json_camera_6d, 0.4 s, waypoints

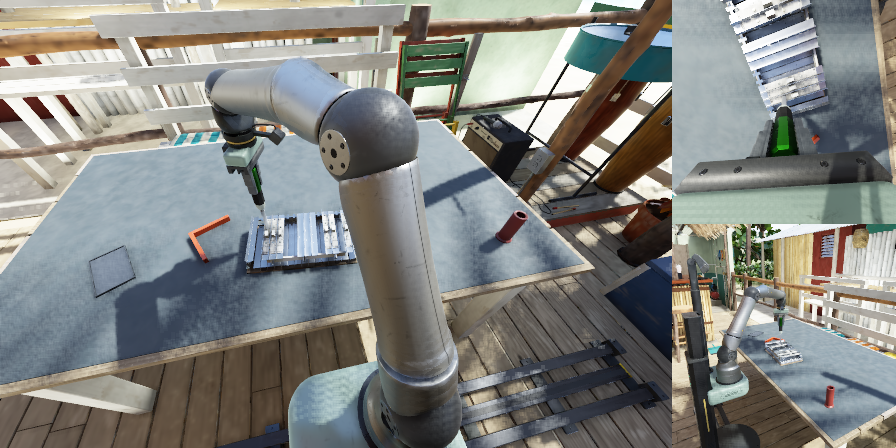R -207 -100 638, -1 67 74, -12 73 -67, 27. Base. Camera 630, 0 -67 -74
{"arm": {"position": [-0.207, -0.100, 0.638], "rotation": [0.993, 0.091, -0.076, -0.119, 0.734, -0.669], "gripper": 0.027}, "base": [0.000, 0.000, 0.000]}

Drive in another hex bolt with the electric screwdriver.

{"arm": {"position": [-0.207, -0.097, 0.642], "rotation": [0.993, 0.093, -0.078, -0.121, 0.735, -0.668], "gripper": 0.000}, "base": [0.000, 0.000, 0.000]}
